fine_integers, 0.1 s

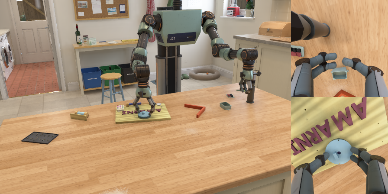R 565 -454 45, 0 0 -100, 61 79 0, 53, tips 0 -35 145, 12 35 147, -12 35 146. L 642 169 86, -1 0 -100, 96 -28 -1, 11, tips 0 15 130, 12 -14 131, -12 -14 130. Base. Camera 1842 -873 617, -89 30 -34, 33 94 -4
56533,-45423,4505,-10167,-29715,-59,5252,0,-3450,14549,1151,3522,14657,-1152,3501,14648,64168,16901,8636,-25074,-18791,109,1120,0,1473,13001,1152,-1356,13074,-1151,-1358,13039,0,0,0

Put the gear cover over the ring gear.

56601,-45506,4342,-10167,-29716,-60,3774,0,-3142,14514,1151,3284,14638,-1152,3209,14612,64168,16891,8638,-25084,-18791,117,1109,0,1548,12996,1152,-1405,13061,-1152,-1300,13069,-1,-6,0
